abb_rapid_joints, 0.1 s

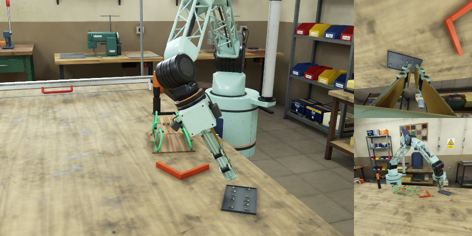R joints -31 53 78 32 61 58, 717 595 70, -34 34 -88, -71 -70 1, 11. Torso joints 9. Base. Camera 1497 1235 547, -64 -71 -30, -75 66 1
MoveAbsJ [-30.9,52.5,77.7,31.9,60.9,58.1], vmax, fine, tool0;
g_MoveTo 11.0;
Set_torso [9.4];
Set_base [0.0,0.0,0.0];

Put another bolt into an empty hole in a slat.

MoveAbsJ [-36.3,52.4,75.8,23.1,55.5,69.5], vmax, fine, tool0;
